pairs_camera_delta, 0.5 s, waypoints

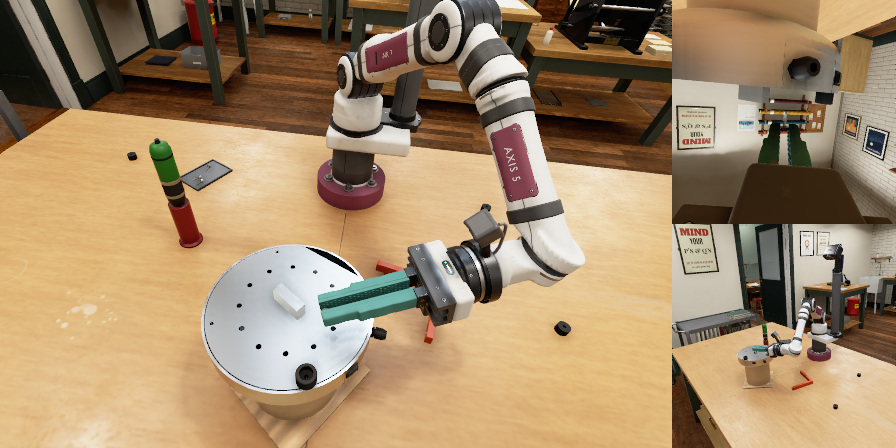R -5 89 367, -97 23 -7, 21 68 -70, 8. Camera 552, 5 -72 -69

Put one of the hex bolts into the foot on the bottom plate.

position x=-11 y=+23 z=-24 grip=-8
